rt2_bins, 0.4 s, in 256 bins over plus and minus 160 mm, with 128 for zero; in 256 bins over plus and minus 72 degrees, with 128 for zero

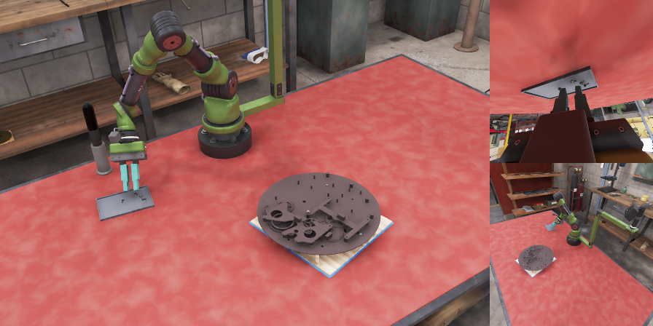R 82 -341 34, 58 -28 -76, 44 90 0, 17. Camera 1238 -579 917, -72 37 -59, 50 86 -6

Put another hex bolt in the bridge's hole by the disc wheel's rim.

0 130 106 132 113 99 120 210
